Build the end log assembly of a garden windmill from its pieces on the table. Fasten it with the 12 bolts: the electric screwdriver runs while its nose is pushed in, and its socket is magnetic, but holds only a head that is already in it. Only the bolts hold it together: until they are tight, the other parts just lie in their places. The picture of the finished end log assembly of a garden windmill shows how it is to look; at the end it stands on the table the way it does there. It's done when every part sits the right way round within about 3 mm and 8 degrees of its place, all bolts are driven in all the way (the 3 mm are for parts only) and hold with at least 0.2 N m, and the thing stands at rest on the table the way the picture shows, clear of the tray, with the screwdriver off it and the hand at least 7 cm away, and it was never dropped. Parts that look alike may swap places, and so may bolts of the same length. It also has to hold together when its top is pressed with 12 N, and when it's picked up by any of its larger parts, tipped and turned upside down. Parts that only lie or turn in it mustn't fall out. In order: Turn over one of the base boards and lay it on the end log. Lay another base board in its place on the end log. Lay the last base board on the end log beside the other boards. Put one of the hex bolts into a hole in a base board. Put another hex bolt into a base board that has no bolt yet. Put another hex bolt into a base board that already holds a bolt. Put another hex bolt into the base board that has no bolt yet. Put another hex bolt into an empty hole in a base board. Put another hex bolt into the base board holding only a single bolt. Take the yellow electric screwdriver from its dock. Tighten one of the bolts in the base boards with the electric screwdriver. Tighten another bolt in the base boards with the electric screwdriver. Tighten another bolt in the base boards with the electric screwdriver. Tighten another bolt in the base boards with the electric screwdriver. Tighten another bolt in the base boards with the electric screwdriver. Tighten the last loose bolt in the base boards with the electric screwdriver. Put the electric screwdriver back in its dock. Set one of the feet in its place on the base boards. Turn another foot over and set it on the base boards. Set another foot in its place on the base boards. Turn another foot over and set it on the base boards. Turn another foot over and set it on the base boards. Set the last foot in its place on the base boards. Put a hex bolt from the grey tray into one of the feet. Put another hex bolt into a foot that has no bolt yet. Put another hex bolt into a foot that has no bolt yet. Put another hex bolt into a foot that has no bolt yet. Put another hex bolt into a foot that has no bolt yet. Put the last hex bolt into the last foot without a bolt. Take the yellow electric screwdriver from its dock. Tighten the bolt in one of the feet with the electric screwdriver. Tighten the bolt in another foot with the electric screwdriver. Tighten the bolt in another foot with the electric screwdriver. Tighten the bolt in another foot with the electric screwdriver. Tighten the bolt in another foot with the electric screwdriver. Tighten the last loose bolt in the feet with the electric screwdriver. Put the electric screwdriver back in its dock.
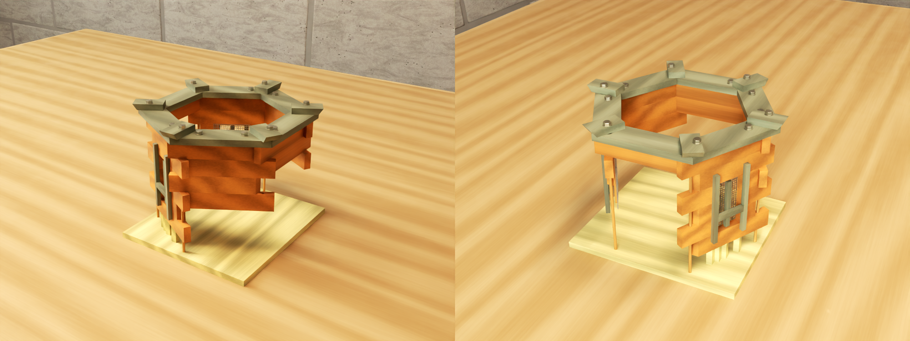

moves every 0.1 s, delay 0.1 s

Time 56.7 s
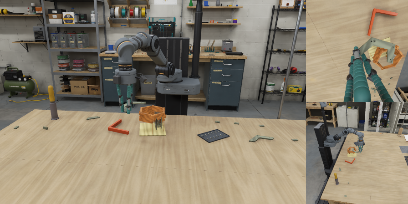C520 R468606514500600499456501590028e494532567

hold
B500501500
B500503500
B500504500
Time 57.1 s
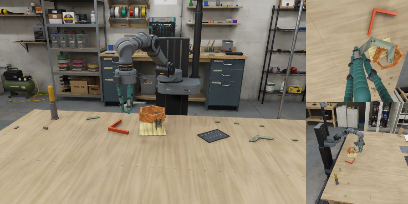C520 R468607514500600499456501590028e494532567

B500505500
B500506500
B500507500
B500508500
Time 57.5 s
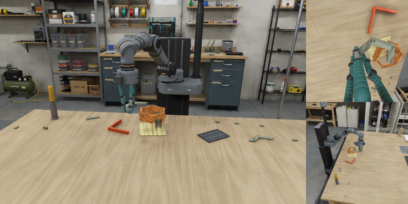C520 R470607513500600499456501590028e496532566

B500509500
B500510500
B500510500
B500510500
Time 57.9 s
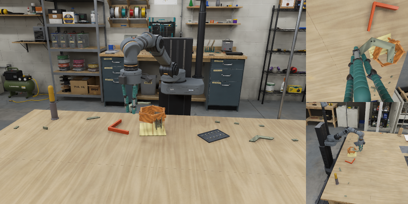C520 R474607513500600499456501590028e500532566

B500511500
B500511499
B500510499
B500509500
